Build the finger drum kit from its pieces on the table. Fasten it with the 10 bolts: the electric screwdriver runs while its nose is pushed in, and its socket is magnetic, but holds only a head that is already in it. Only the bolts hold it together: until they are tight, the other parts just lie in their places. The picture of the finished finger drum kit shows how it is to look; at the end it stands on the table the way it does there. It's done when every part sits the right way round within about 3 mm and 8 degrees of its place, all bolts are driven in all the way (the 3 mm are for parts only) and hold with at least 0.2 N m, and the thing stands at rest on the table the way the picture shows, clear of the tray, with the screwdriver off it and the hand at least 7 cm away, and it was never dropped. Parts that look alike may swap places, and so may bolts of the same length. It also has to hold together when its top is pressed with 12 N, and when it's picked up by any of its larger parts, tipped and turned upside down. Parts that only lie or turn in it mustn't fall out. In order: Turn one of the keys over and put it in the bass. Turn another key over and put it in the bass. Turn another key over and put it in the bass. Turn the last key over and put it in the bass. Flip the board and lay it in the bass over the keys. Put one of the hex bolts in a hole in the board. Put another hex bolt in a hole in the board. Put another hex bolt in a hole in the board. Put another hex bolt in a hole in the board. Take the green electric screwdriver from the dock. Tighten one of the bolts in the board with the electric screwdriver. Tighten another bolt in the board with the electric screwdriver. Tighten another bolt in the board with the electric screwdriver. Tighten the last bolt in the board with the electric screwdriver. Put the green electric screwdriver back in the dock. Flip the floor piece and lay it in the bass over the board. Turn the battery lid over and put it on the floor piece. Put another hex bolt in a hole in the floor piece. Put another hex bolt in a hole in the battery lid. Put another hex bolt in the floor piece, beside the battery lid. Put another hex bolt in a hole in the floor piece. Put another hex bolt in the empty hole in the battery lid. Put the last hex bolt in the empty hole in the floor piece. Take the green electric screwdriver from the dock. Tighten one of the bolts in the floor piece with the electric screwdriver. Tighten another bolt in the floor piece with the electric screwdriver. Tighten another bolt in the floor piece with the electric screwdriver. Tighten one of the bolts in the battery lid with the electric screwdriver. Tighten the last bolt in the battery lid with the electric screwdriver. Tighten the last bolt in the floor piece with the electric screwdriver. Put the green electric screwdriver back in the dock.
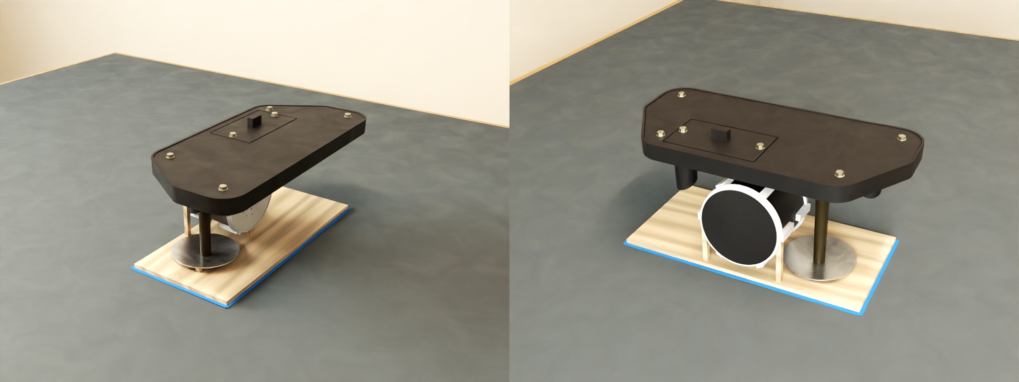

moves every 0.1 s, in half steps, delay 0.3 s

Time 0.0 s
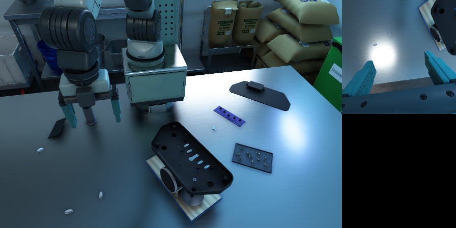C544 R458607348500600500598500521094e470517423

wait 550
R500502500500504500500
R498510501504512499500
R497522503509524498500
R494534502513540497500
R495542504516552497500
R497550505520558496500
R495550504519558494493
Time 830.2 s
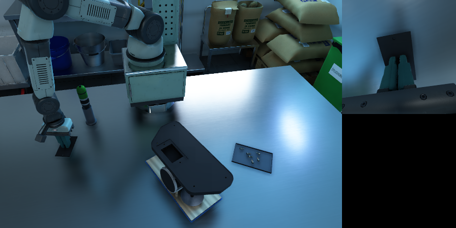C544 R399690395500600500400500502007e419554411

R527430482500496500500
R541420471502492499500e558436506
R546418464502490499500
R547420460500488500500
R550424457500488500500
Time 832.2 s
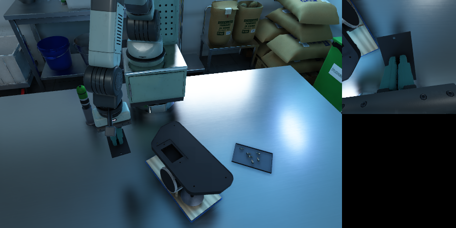C544 R465645363500600500408500461007e472522414

R602516505500484500500
R594516509500484500500
R584514510500484500500
R565516508500488497500e541510496
R536520506500492497500
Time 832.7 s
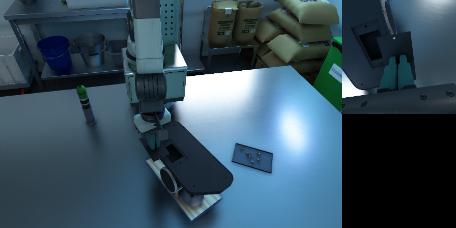C544 R493649363500600500415500448007e486524412

R514516501
hold
R500502500
hold
hold
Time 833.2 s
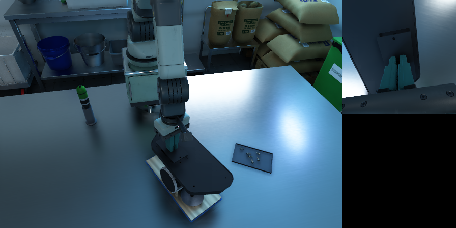C544 R505653365501600500419501441007e494527411

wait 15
R500500500501500502500
R501504502503500500500
R503510500506500498500
R503512500509500498500
R502514499509500498500
R500514500
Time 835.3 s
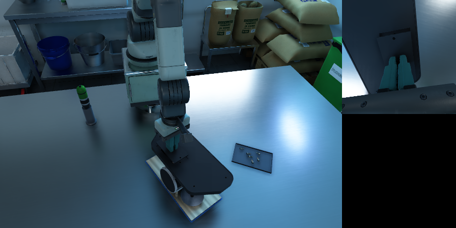C544 R505653365501600502419502441007e495527410

R500512500
R500504497
hold
R499500496
R499500496
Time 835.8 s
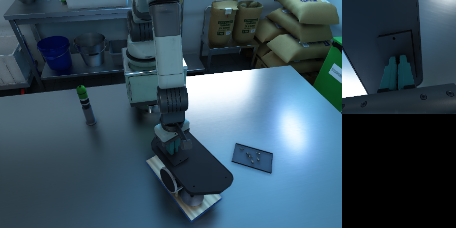C544 R505657365502600506419505441007e494531406

R499502496498500501500
R500504497496500501500
R500504500494500502500
R500506500494500502500
R500506500494500502500
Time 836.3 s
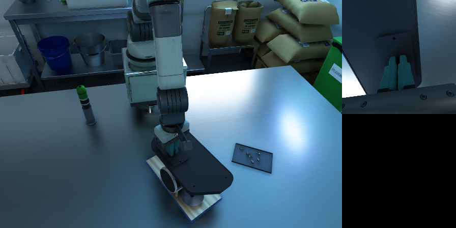C544 R505657364502600505419504441007e494531406

R500506500494500502500
R500504500496500501500e515500505
R501502502
hold
R501502502
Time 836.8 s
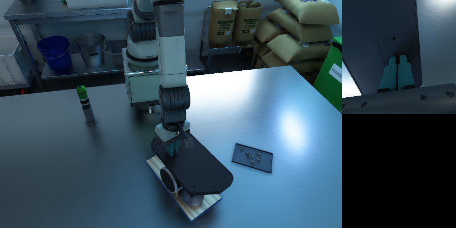C544 R505658364500600500419500441007e497530407

hold
hold
R501502502
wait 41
R501502502500500500514
R501502502500500500509
hold
hold
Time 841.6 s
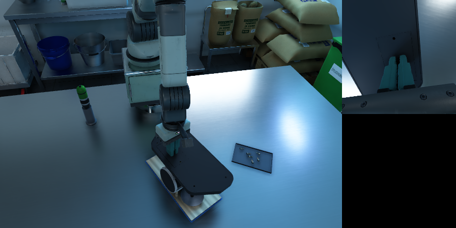C544 R505658364499600499419499441007e498530408

hold
hold
R500494500
R498476501
R501462502500494500500
R514464501500472500500
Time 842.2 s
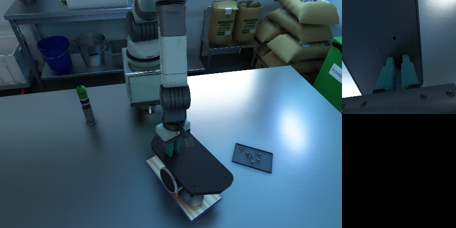C544 R505658364499600499419499441016e498530408

R525474502500452500500
R528488502500442500500
R529496504500440500500
R531500505500440500500
R532502504500440500500
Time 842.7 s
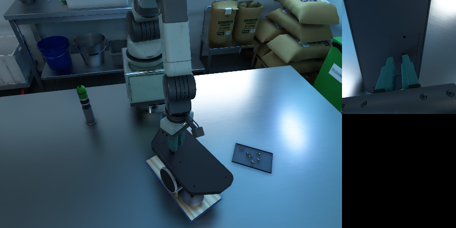C544 R509651365500600499436499423016e497526412

R532500504500438500500
R532496504500440500500
R534494506500440500500
R531494505502440499500
R531494505502438499500
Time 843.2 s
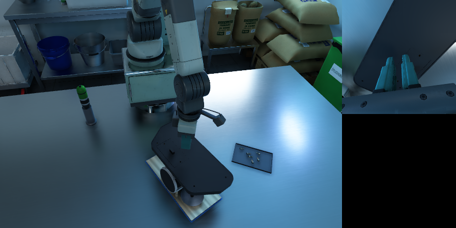C544 R516650366500600499483499402016e497527412

R531494505500440500500e491504492
R531494505500440500500
R529494504500440500500
R531496505500440500500
R531496505500440500503
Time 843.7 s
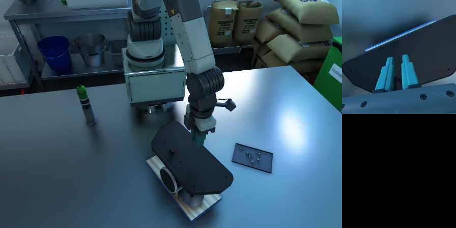C544 R526649367501600500545500411016e495527410

R532496504500440500500
R532496504500440500500
R534496506500438500495
R531496505500440500500e496512485
R532498504500440500500
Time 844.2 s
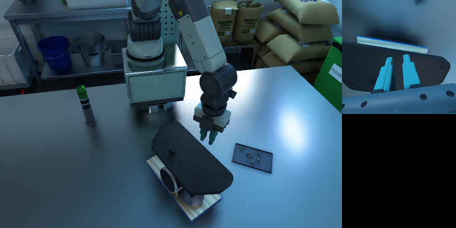C544 R535647369501600500587500450019e495529408

R532502504500440500500
R532500504500438500500
R531500505500440500500
R531500505500440500500
R532500504500440500500
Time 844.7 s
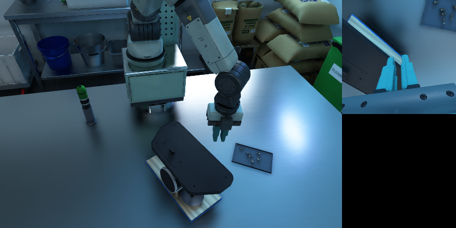C544 R543647370500600500600500506014e494532405

R531502505500440500500e500522482
R534504506500438500500
R532506504500438500500
R534506506500440500500
R531506505500442500500
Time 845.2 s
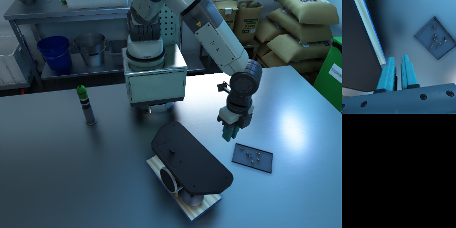C544 R552647371500600500581500559014e495536401

R529508504500438500500
R529512504499440498500
R531516505500440500500e509532479
R534520506500438500500
R532524507500440500500
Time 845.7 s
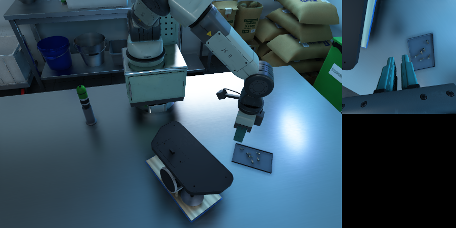C544 R560649372499600500540500592014e498543396

R532528507499440498500
R531530505500440500500
R531534505500438500500
R532536507500440500500
R531540505499440498500e520550483
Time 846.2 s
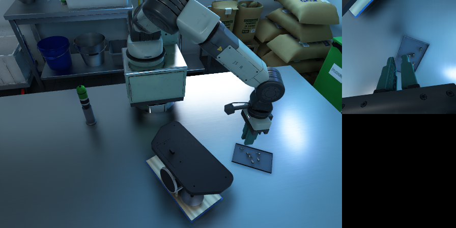C544 R569655374500600500478500598014e502552391

R529546504499438498500
R531550503500438500500
R533550501500440500500
R531556503500438500500
R531556505499440498500
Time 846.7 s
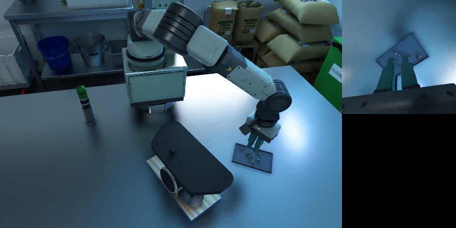C544 R577666375500600500428500570014e507565387

R529552504499444498500
R528546505500450500500
R520536504500462500500e516542500
R511522504500476500500
R506510500
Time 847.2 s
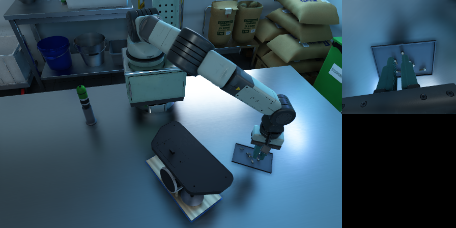C544 R586681376500600500402500522014e516579386

R503502500499498498500
R500500500
hold
hold
hold
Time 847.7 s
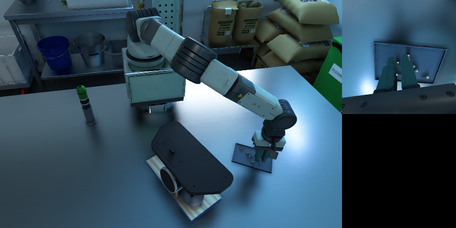C544 R588685377500600500400500507014e518586386

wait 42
R502502499
R504510499502498499500
R506520498502496499500
R504524499
R503520500
R500516500
R498512501
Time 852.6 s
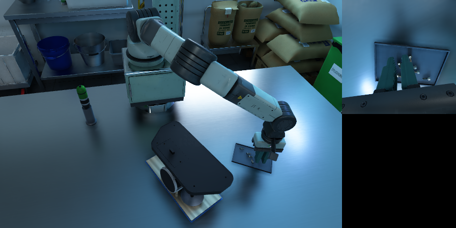C544 R589686377500600500400500506014e519587386

R500508500
hold
hold
hold
hold
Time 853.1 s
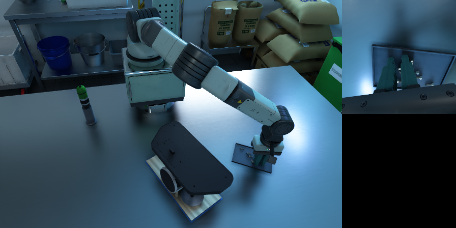C544 R589691377500600500400500505014e520590387

hold
hold
hold
hold
hold
hold
R500500500
R500498500500498500486
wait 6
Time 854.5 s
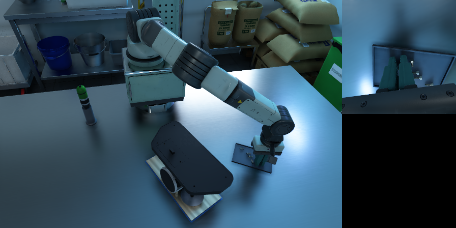C544 R589691377500600500400500504008e520590387

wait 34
R500490500
R500474500
R488450492491506502500
R473428484481514506500e485424504
R462412477471520506500
R457410474470522507500
R453406469465524509500e491404529
R450406469462524511500
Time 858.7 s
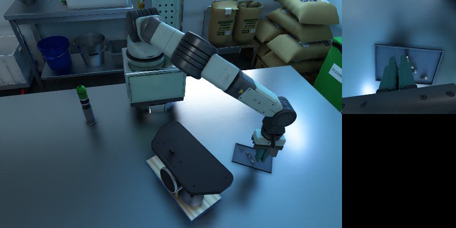C544 R586680375499600493400500509008e518580387

R446414467459526514500
R442428465456530516500
R436448465454534520500e527468535
R433470468455534525500
R429484469455534528500
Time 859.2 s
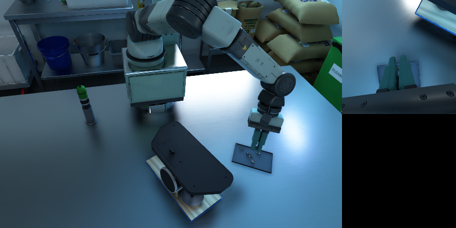C544 R573656367486591462405499531008e516555396

R430492470456532529500
R427496470459532532500
R429496471462532535500e543558498
R431498475464532535500
R439500481468530533500
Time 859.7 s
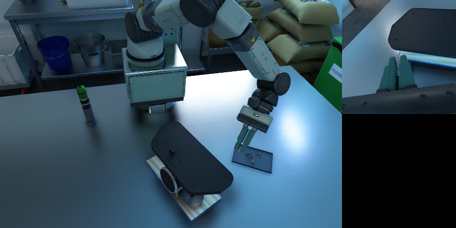C544 R557648359457567440418498557008e525553403

R454506486475522526500
R475514492486512514500
R490512498494506505500
R496506501497502503500
hold
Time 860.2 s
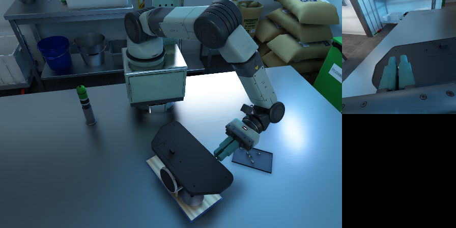C544 R538647352423526441439499579008e535568402

hold
hold
hold
hold
hold
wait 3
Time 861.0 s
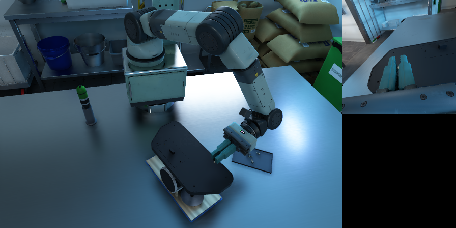C544 R536649351421521442441500581008e536572401

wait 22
R502500496
R508502488
R516504481
R521504475
R522504471
R524504469500500500500
R522506471
R516508479
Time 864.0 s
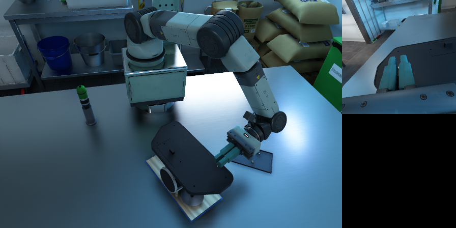C544 R539649348421521443442500581008e537575401

R510510487
R505506493
R502502496
hold
hold
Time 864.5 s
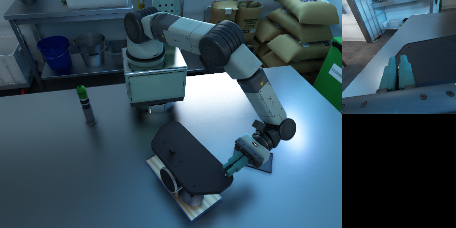C544 R544651341421521443442500581008e539582401

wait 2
R500502500
R501504502
R501506502
R500504500
R499504498
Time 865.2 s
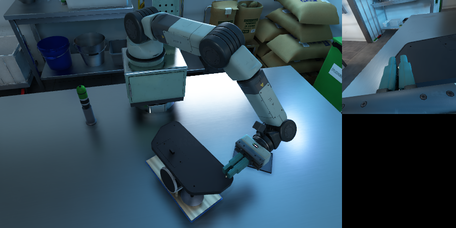C544 R544652341421521443442500581008e539582401

R502504499
R500504500
R500504500502500499500
R500500500
R500496500500500500500
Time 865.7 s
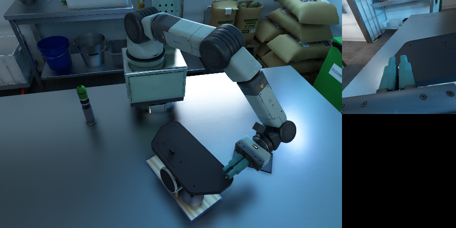C544 R545653341420521443442500581008e539584401

hold
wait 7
R502500499
hold
R500502500
R500506500
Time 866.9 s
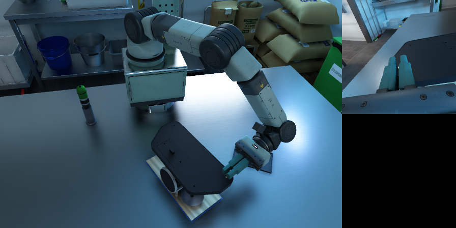C544 R544653341421522443442500581008e539583401

R502506499
R500498500
hold
R502498499
hold
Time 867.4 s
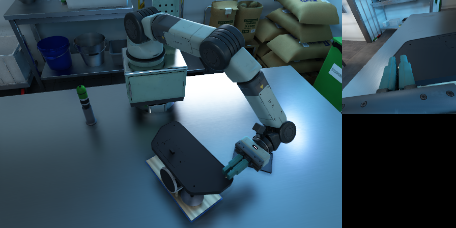C544 R545653341420522443442500581008e540584401

hold
hold
hold
hold
R502500499
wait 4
R502502499
R502504499
R502506499
R500500500500500500500
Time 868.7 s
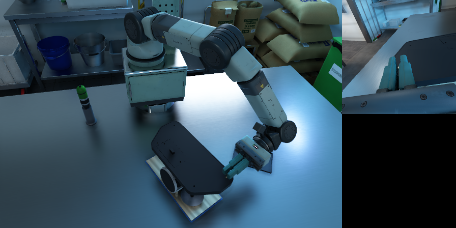C544 R545653341420522443442500581008e539583402

hold
hold
hold
hold
hold
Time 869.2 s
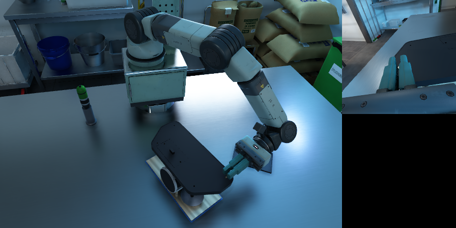C544 R545653340420521443442500581008e540584402

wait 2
R499500498
R499498498
R499498498
hold
R500502500
R500504500
hold
R501504502
R501506502
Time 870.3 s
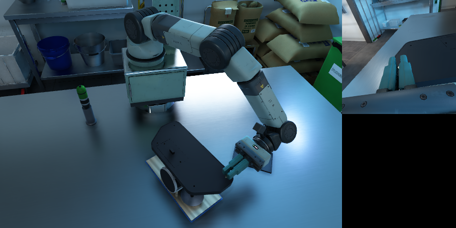C544 R544653340420521443442500581008e540584401

R500500500500500500500
hold
hold
hold
hold
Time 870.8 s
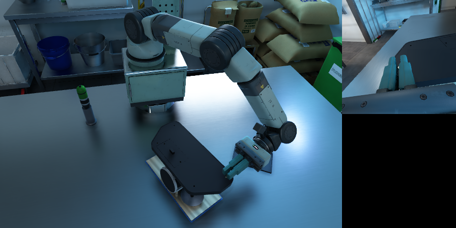C544 R544653340420521443442500582008e540584402

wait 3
R500500503502500499500
hold
hold
R499498498
R499500498
R499504498
R500506500
R500500500
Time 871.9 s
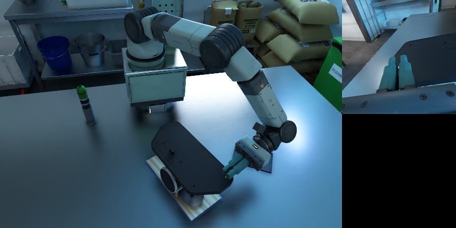C544 R544653341420522444442500582008e539583401

hold
hold
hold
hold
hold
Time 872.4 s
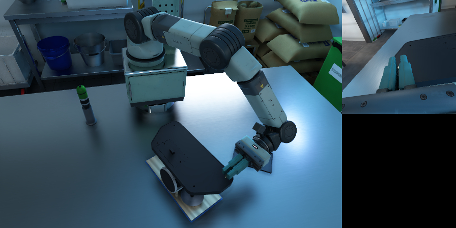C544 R544653340420522444442500582008e539583401

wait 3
R503498500
R504498502
R504500502
R501502502
R500504500
R500504500
R500506500
R500500500
